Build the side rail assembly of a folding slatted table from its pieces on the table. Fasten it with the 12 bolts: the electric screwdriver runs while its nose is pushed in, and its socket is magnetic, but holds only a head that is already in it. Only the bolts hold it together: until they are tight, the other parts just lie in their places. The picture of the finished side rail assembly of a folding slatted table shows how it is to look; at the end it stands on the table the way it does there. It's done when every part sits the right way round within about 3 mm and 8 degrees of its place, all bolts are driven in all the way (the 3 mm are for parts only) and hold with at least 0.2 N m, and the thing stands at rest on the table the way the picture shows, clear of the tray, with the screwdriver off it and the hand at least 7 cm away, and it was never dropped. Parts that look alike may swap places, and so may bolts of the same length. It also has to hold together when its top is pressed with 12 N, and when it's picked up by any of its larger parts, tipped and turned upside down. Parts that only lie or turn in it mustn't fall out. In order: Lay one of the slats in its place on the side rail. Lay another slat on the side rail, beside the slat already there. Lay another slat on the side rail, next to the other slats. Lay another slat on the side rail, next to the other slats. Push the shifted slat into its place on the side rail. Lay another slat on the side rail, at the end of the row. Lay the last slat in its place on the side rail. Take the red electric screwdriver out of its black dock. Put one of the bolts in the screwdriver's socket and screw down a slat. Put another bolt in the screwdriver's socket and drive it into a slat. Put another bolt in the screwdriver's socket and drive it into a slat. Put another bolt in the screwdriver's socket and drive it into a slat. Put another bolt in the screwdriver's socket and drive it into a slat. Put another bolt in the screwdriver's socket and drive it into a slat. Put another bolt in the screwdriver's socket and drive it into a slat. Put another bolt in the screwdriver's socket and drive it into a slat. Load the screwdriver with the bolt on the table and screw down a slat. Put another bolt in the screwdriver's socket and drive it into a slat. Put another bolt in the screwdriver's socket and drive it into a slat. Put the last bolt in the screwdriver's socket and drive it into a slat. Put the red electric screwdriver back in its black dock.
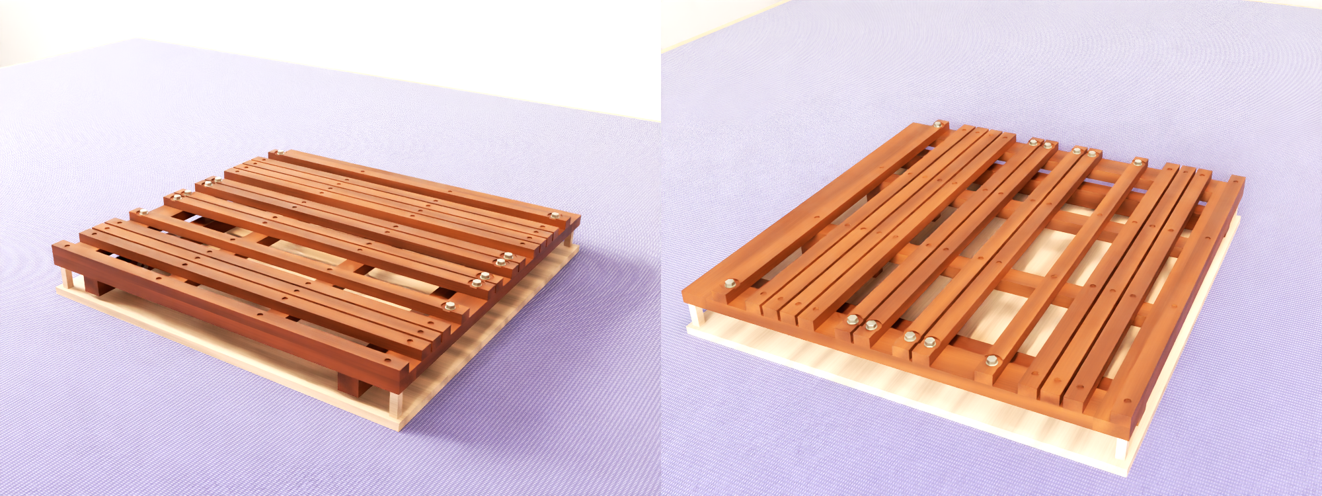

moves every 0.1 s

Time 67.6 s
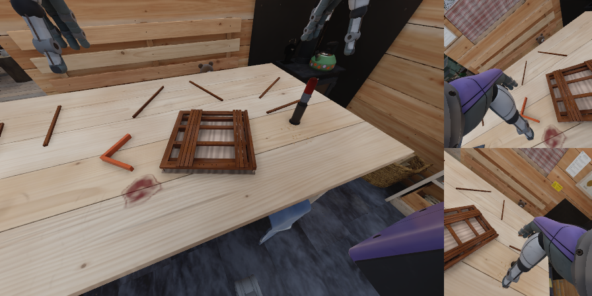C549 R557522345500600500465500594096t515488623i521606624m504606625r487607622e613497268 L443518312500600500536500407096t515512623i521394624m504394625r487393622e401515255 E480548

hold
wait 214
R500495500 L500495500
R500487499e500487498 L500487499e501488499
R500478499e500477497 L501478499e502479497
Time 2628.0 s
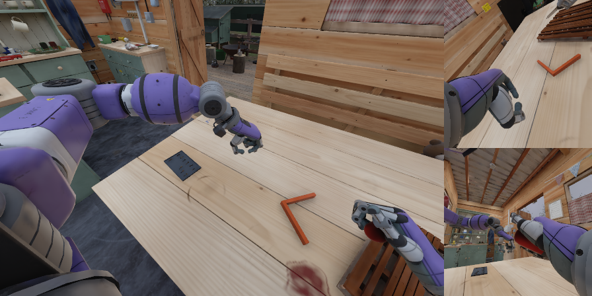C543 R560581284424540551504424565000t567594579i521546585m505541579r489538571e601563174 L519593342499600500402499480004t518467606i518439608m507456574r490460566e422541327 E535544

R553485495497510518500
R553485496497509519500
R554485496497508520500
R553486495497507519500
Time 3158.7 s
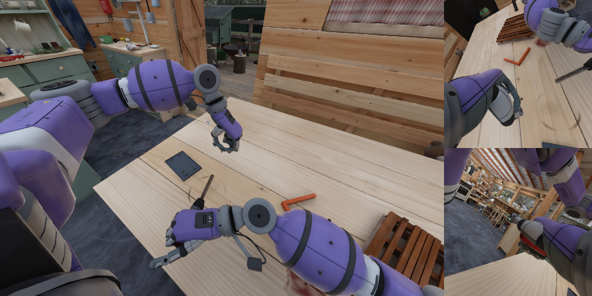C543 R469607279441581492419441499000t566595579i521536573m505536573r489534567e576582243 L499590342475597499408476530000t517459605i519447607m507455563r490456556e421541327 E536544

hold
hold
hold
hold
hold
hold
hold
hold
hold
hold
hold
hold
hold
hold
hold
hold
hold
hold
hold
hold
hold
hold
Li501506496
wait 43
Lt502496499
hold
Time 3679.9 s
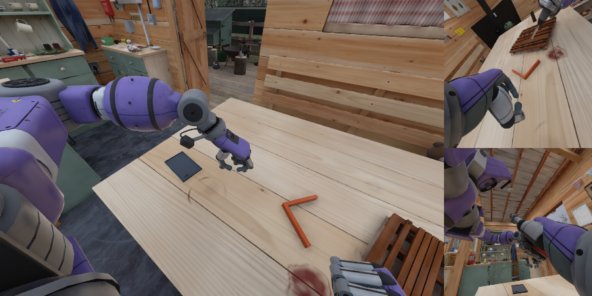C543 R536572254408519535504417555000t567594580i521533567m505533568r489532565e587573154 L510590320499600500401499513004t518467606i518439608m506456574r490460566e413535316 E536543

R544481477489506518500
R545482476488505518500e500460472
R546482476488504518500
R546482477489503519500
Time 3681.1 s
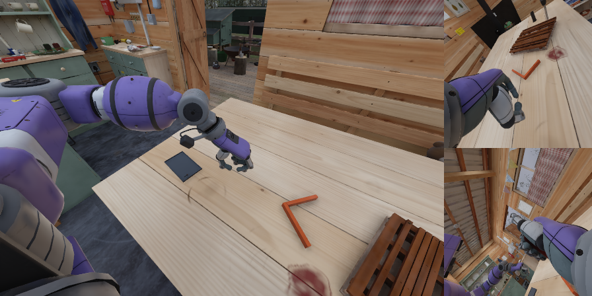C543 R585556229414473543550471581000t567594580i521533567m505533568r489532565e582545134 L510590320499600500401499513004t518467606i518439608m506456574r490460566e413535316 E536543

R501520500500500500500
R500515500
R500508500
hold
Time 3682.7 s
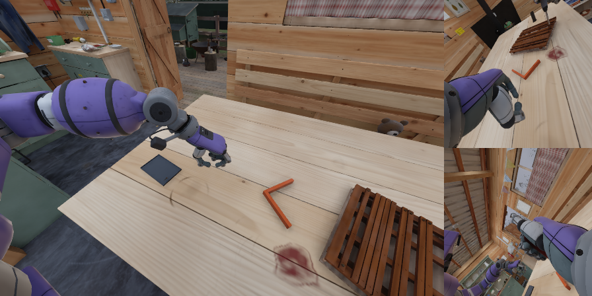C544 R586563244408472527535471589000t567594580i521533567m505533568r489532565e603546152 L495590319499600500400499495004t518467606i518439608m506456574r490460566e401535298 E522545

E353518
E345518
R499500500500500499500 E349518
E364516
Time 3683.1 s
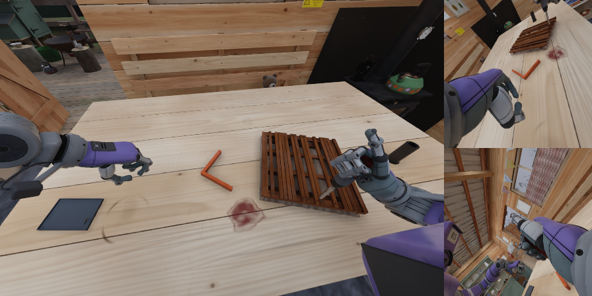C549 R555559291409473470478471593000t567594580i521533567m505533568r489532565e621542225 L438586302499600499421499439004t518467606i518439608m506456574r490460566e372532231 E486549

E389513
E422509
hold
hold
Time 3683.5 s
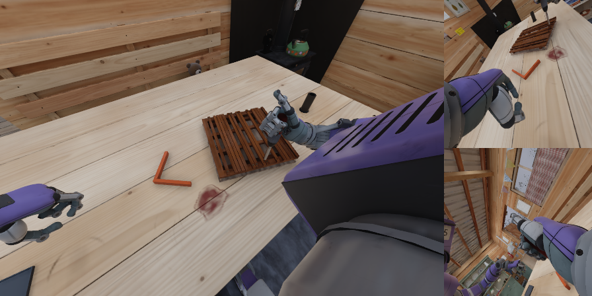C552 R524560312432473432438471573000t567594580i521533567m505533568r489532565e612544282 L414588268499600499456499410004t518467606i518439608m506456574r490460566e388533176 E463552

hold
hold
hold
hold
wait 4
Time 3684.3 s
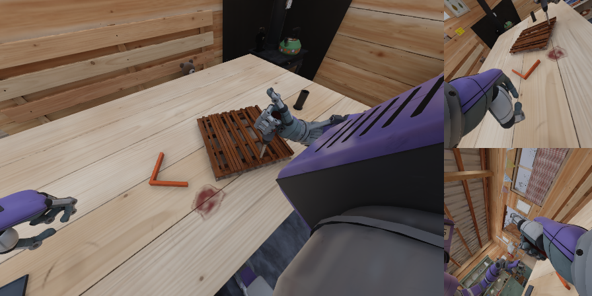C552 R521560313435473429436471571000t567594580i521533567m505533568r489532565e610544286 L413588265499600499460499408004t518467606i518439608m506456574r490460566e390533171 E462552

hold
hold
hold
hold
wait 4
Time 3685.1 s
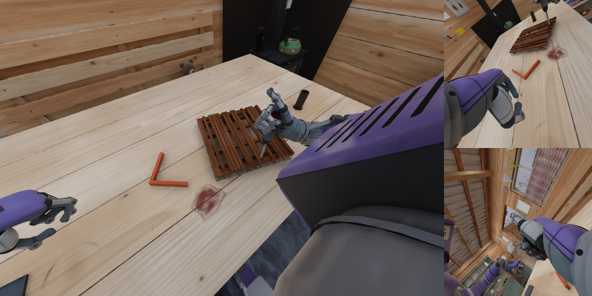C552 R521560313435473429436471571000t567594580i521533567m505533568r489532565e610544286 L413588265499600499460499408004t518467606i518439608m506456574r490460566e390533171 E462552

hold
hold
hold
hold
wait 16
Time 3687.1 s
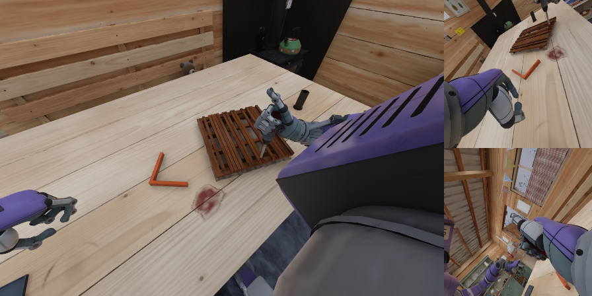C552 R521560313435473429436471571000t567594580i521533567m505533568r489532565e610544286 L413588265499600499460499408004t518467606i518439608m506456574r490460566e390533171 E462552

hold
hold
hold
hold
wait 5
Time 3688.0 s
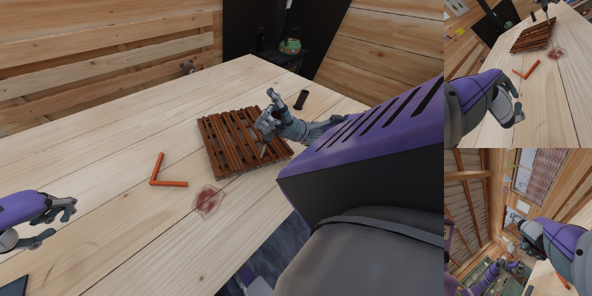C552 R521560313435473429436471571000t567594580i521533567m505533568r489532565e610544286 L413588265499600499460499408004t518467606i518439608m506456574r490460566e390533171 E462552

hold
hold
hold
hold
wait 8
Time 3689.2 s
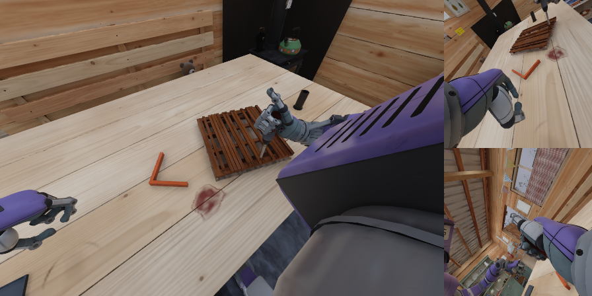C552 R521560313435473429436471571000t567594580i521533567m505533568r489532565e610544286 L413588265499600499460499408004t518467606i518439608m506456574r490460566e390533171 E462552

hold
hold
hold
hold
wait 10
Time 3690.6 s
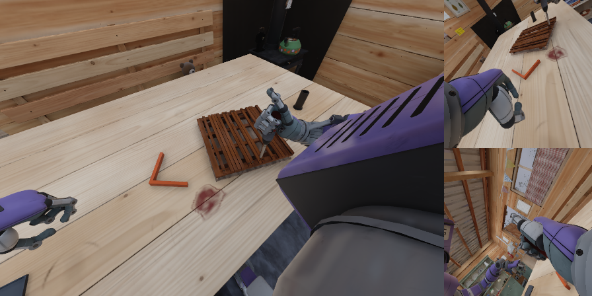C552 R521560313435473429436471571000t567594580i521533567m505533568r489532565e610544286 L413588265499600499460499408004t518467606i518439608m506456574r490460566e390533171 E462552

hold
hold
hold
hold
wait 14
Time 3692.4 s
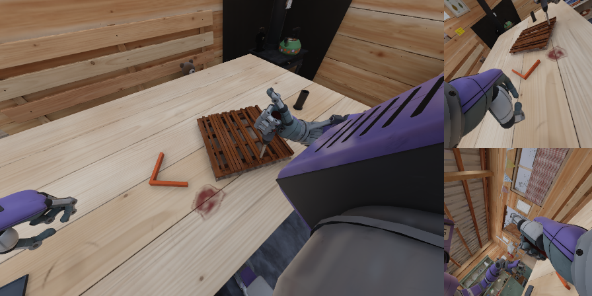C552 R521560313435473429436471571000t567594580i521533567m505533568r489532565e610544286 L413588265499600499460499408004t518467606i518439608m506456574r490460566e390533171 E462552

hold
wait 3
R500502500
R500505500
R500505500
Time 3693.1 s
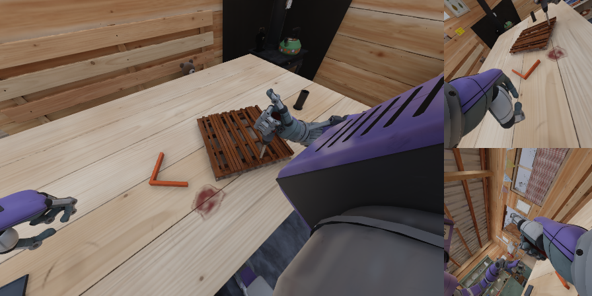C552 R521561313435473429436471571000t567594580i521533567m505533568r489532565e610544287 L413588265499600499460499408004t518467606i518439608m506456574r490460566e390533171 E462552

hold
hold
hold
hold
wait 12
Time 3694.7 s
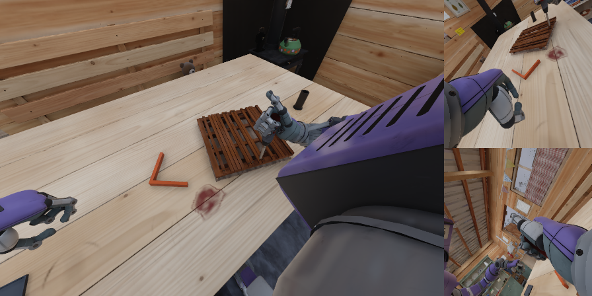C552 R521562313435473429436471571000t567594580i521533567m505533568r489532565e610544287 L413588265499600499460499408004t518467606i518439608m506456574r490460566e390533171 E462552

hold
hold
hold
hold
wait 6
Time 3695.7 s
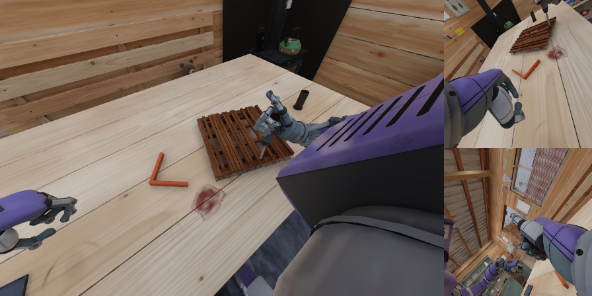C552 R521562313435473429436471571000t567594580i521533567m505533568r489532565e610544287 L413588265499600499460499408004t518467606i518439608m506456574r490460566e390533171 E462552

hold
hold
hold
hold
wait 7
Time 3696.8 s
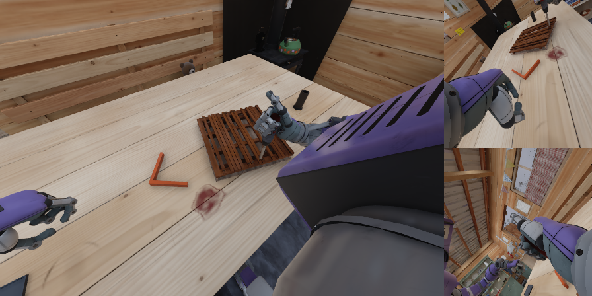C552 R521562313435473429436471571000t567594580i521533567m505533568r489532565e610544287 L413588265499600499460499408004t518467606i518439608m506456574r490460566e390533171 E462552

hold
hold
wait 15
R500500499
hold
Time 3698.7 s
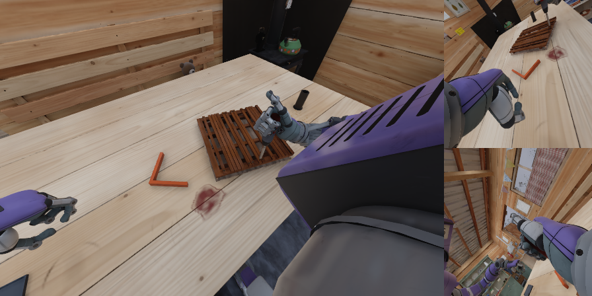C552 R521562312435473429436471571000t567594580i521533567m505533568r489532565e610544287 L413588265499600499460499408004t518467606i518439608m506456574r490460566e390533171 E462552

R500501499
hold
R500502500
R499503500
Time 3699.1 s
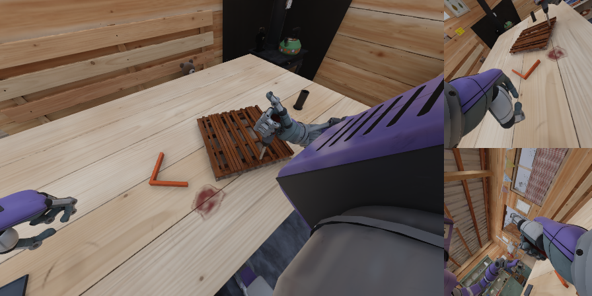C552 R521563312435473429436471571000t567594580i521533567m505533568r489532565e610544287 L413588265499600499460499408004t518467606i518439608m506456574r490460566e390533171 E462552

R499503500
R500504500
R501505501
hold
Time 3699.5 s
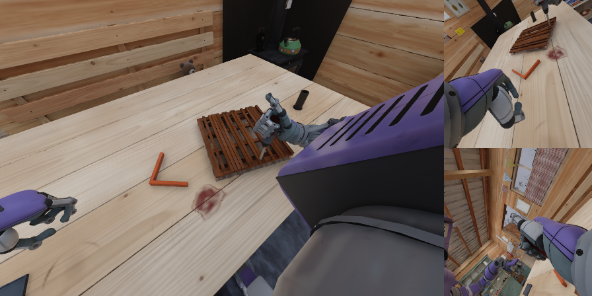C552 R521564312435473429435471570000t567594580i521533567m505533568r489532565e610544288 L413588265499600499460499408004t518467606i518439608m506456574r490460566e390533172 E462552

Ri500501496
R500501500
hold
hold
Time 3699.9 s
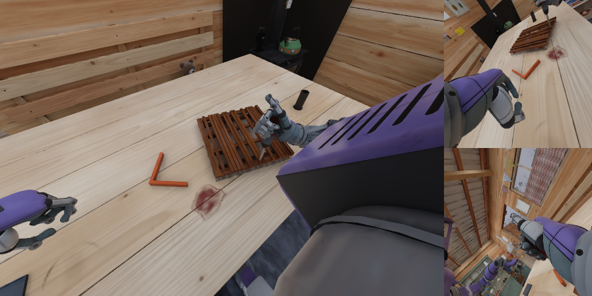C552 R521564312435473429436471571000t567594580i521533567m505533568r489532565e609544288 L413588265499600499460499408004t518467606i518439608m506456574r490460566e390533171 E462552

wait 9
R500501500
R500502500
R500503500
R500504500
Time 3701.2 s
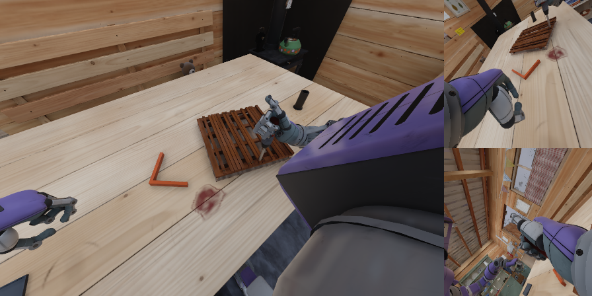C552 R521565312435473429436471571000t567594580i521533567m505533568r489532565e609544289 L413588265499600499460499408004t518467606i518439608m506456574r490460566e390533171 E462552

R500505500
R500504500
hold
hold
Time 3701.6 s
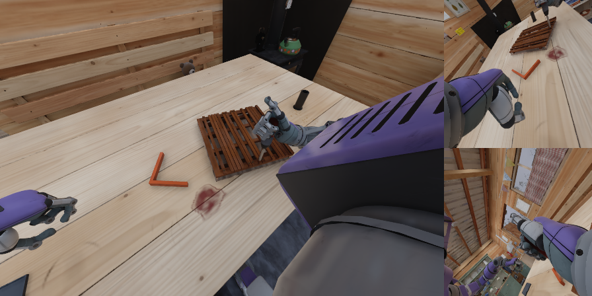C552 R521566312435474429435471570000t567594580i521533567m505533568r489532565e609544290 L413588265499600499460499408004t518467606i518439608m506456574r490460566e390533172 E462552

hold
R501503500
hold
hold
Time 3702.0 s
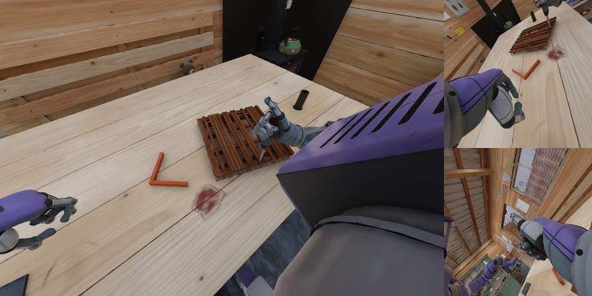C552 R521566312435474429435470570000t567594580i521533567m505533568r489532565e609544290 L413588265500600499460499408004t518467606i518439608m506456574r490460566e390533172 E462552

R500503501
hold
hold
hold
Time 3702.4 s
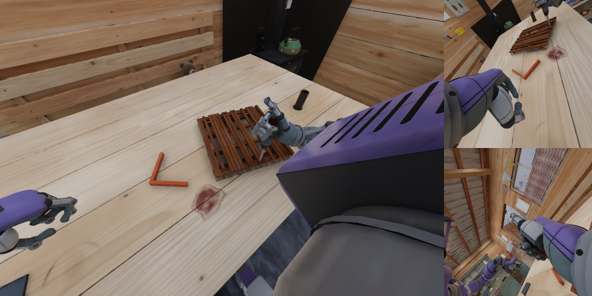C552 R521566312435474429435471570000t567594580i521533567m505533568r489532565e609544290 L413588265500600499460499408004t518467606i518439608m506456574r490460566e390533172 E462552

R501503500
hold
hold
hold
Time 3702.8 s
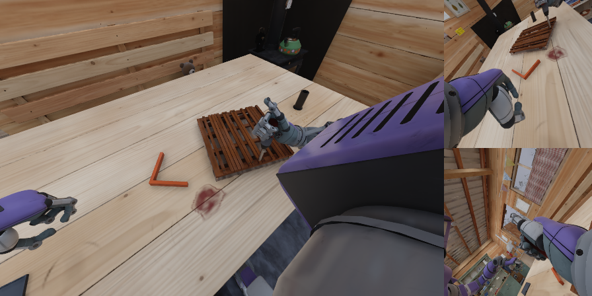C552 R521566312435474429435471570000t567594580i521533567m505533568r489532565e609544290 L413588265499600499460499408004t518467606i518439608m506456574r490460566e390533172 E462552

hold
R501503501
hold
hold
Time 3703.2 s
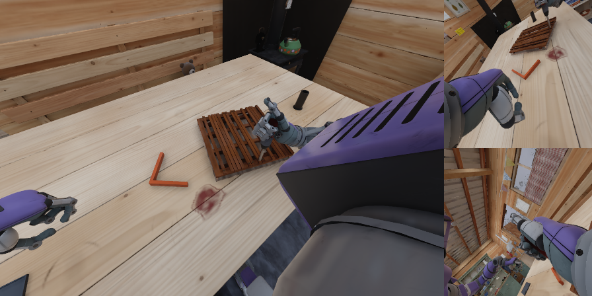C552 R521566312435474429435470570000t567594580i521533567m505533568r489532565e609544290 L413588265499600499460499408004t518467606i518439608m506456574r490460566e390533172 E462552

hold
hold
R501503500
hold
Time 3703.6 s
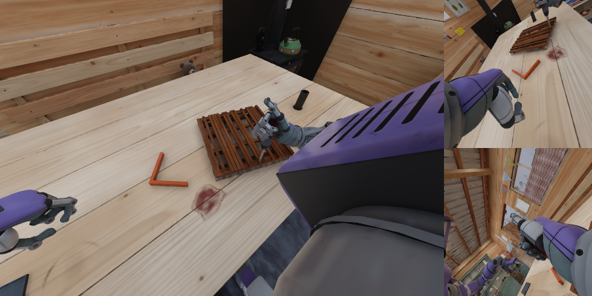C552 R521567312435474429435471570000t567594580i521533567m505533568r489532565e609544290 L413588265499600499460499408004t518467606i518439608m506456574r490460566e390533172 E462552

hold
hold
hold
R501503501
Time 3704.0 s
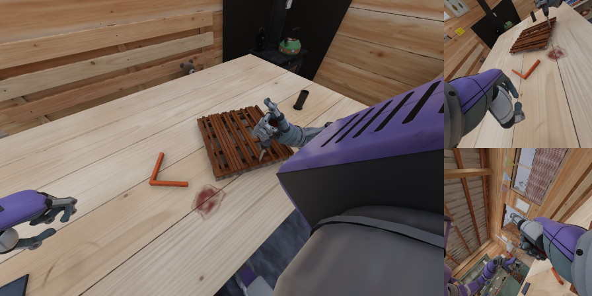C552 R521567312435474429435470570000t567594580i521533567m505533568r489532565e609544290 L413588265500600499460499408004t518467606i518439608m506456574r490460566e390533172 E462552

hold
hold
hold
R501503500
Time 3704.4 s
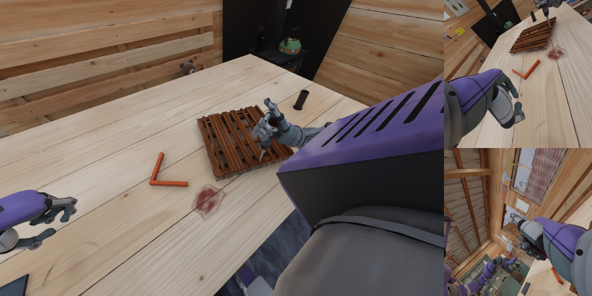C552 R521567312435474429435471570000t567594580i521533567m505533568r489532565e608545290 L413588265499600499460499408004t518467606i518439608m506456574r490460566e390533172 E462552

hold
hold
hold
hold
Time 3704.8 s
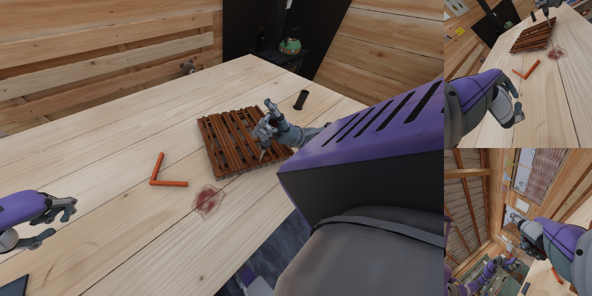C552 R521567312435474429435470570000t567594580i521533567m505533568r489532565e608545290 L413588265500600499460499408004t518467606i518439608m506456574r490460566e390533172 E462552

hold
R500503500
hold
hold
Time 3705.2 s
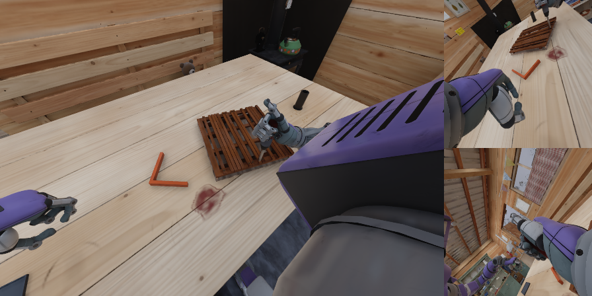C552 R521567312435474429435470570000t567594580i521533567m505533568r489532565e608545291 L413588265499600499460499408004t518467606i518439608m506456574r490460566e390533172 E462552

hold
R501503501
hold
hold
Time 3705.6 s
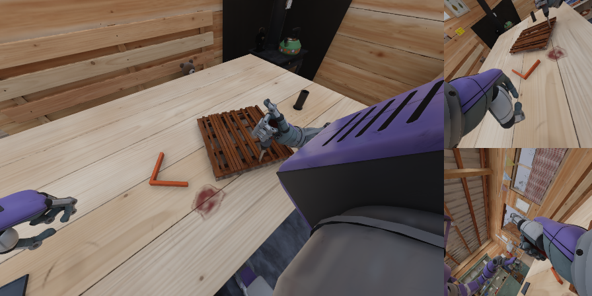C552 R521567312435474429435470570000t567594580i522532566m505532567r489532565e608545291 L413588265499600499460499408004t518467606i518439608m506456574r490460566e390533172 E462552

Rm500503492
hold
hold
R501503500
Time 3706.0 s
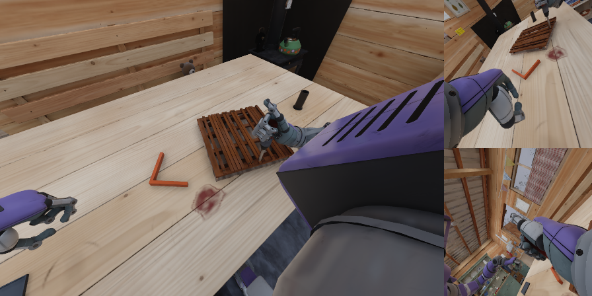C552 R521567312435474429435470570000t567594580i521533567m505532568r489532565e608545291 L413588265499600499460499408004t518467606i518439608m506456574r490460566e390533172 E462552

hold
hold
hold
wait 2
Re501512491
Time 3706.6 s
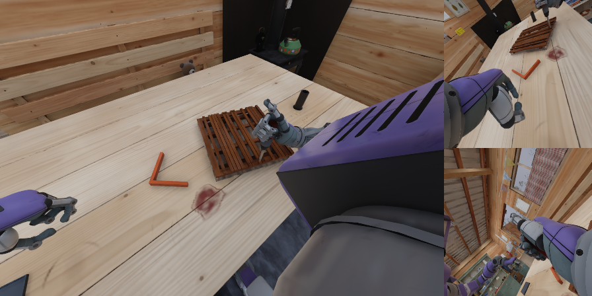C552 R521567312435474429435470570000t567594580i521533567m505532568r489532565e608545291 L413588265500600499460499408004t518467606i518439608m506456574r490460566e390533172 E462552

hold
hold
hold
hold
R501500500498499501500
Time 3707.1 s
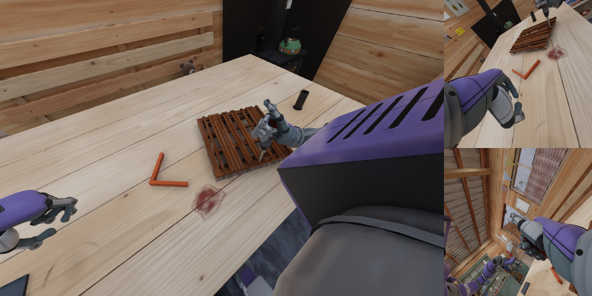C552 R521568312435474429435470570000t567594580i521533567m505532568r489532565e609547288 L413588265500600499460499408004t518467606i518439608m506456574r490460566e390533172 E462552

R502497499498497501500
R502498498499495500500
R502499498499494500500
R501499500499498501500
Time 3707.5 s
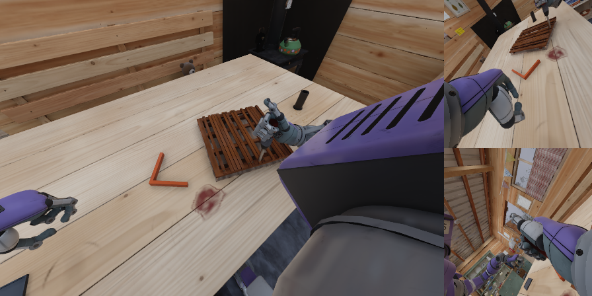C552 R521567312439474425431471566000t567594580i521533567m505532568r489532565e608546290 L413588265500600499460499408004t518467606i518439608m506456574r490460566e390533171 E462552

R501499501499502501500
R500498500
R500497500
R499495500
